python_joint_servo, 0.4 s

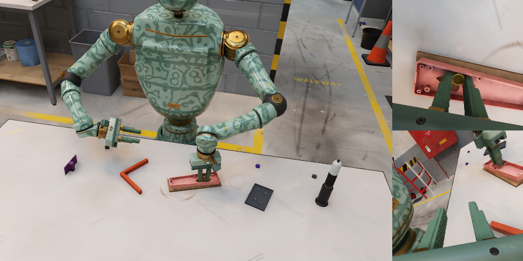R joints 36 48 -52 98 152 -75 -54, 382 -102 875, -22 95 -22, 94 15 -31, 35. L joints 71 39 -85 97 96 -96 108, 477 189 789, 0 0 -100, 35 -94 0, 18. Torso joints 297. Base. Camera 1409 266 1739, -79 -10 -61, -16 99 5
right.servo_j([0.628, 0.839, -0.902, 1.707, 2.653, -1.305, -0.945])
right.gripper.move(0.035)
left.servo_j([1.237, 0.684, -1.477, 1.694, 1.678, -1.680, 1.890])
left.gripper.move(0.018)
torso.move(0.297)
base.move(0.000, 0.000, 0.000)

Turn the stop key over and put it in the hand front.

right.servo_j([0.627, 0.839, -0.901, 1.707, 2.654, -1.305, -0.947])
left.servo_j([1.235, 0.685, -1.478, 1.697, 1.675, -1.679, 1.892])
left.gripper.move(0.015)
